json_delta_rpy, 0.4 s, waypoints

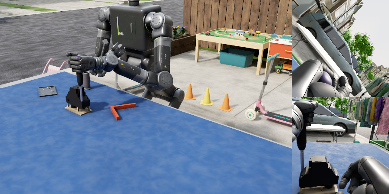R 383 74 891, 53 36 -77, 81 -48 34, 0, tips 17 37 107, 19 58 108, 6 44 74, -10 40 66, -22 39 59. L 593 111 1042, 63 -77 10, -75 -64 -14, 0, tips 36 -63 103, 20 -36 69, 6 -35 69, -9 -31 65, -22 -31 60. Base. Camera 1397 1328 1423, -69 -62 -38, -66 75 0

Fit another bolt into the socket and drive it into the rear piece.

{"right": {"position": {"x": 0.3, "y": 0.2, "z": -0.2}, "rotation": {"roll": 0.0, "pitch": 0.1, "yaw": 0.0}, "thumb": {"thumb_x": 0.1, "thumb_y": 0.6, "thumb_z": -0.5}, "index": {"index_x": -0.5, "index_y": -0.3, "index_z": 0.0}, "middle": {"middle_x": 0.1, "middle_y": 0.1, "middle_z": -0.3}, "ring": {"ring_x": 0.0, "ring_y": 0.0, "ring_z": 0.1}, "little": {"little_x": 0.1, "little_y": 0.0, "little_z": 0.1}}, "left": {"position": {"x": 0.2, "y": 1.3, "z": -8.2}, "rotation": {"roll": -0.5, "pitch": 0.4, "yaw": 0.1}, "thumb": {"thumb_x": -0.9, "thumb_y": -2.2, "thumb_z": -0.6}, "index": {"index_x": 1.8, "index_y": -9.6, "index_z": -14.6}, "middle": {"middle_x": -0.4, "middle_y": -9.9, "middle_z": -7.9}, "ring": {"ring_x": -0.7, "ring_y": -10.9, "ring_z": -10.0}, "little": {"little_x": 0.1, "little_y": -8.1, "little_z": -11.9}}, "base": {"forward": 0.0, "left": 0.1, "turn_left": 0.0}}
